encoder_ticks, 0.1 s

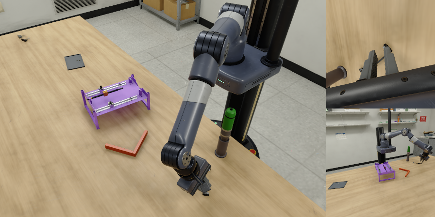R joints -30 87 34 25 77 -81, 517 368 44, -43 23 -87, 89 25 -38, 16. Torso joints 590. Base. Camera 929 663 842, -45 -59 -67, -80 60 1
1710,3033,2432,2334,2928,1123,16,590,0,0,2048

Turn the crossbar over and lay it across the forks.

1724,3035,2443,2374,2917,1002,26,590,0,0,2048
